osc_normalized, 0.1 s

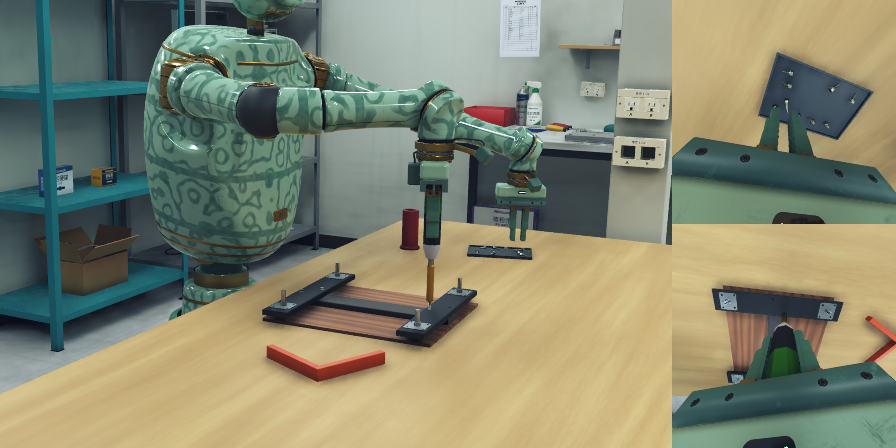R 606 -264 172, 0 0 -100, 35 -94 0, 30. L 587 367 41, -1 -1 -100, -92 -39 1, 13. Base. Camera 1163 -1779 502, -43 88 -20, 90 44 2

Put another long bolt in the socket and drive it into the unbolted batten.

[0.002, 0.000, -0.010, 0.000, 0.000, 0.000, 0.99, 0.000, 0.000, 0.000, 0.000, 0.000, 0.000, 0.58, 0.000, 0.000, 0.000]
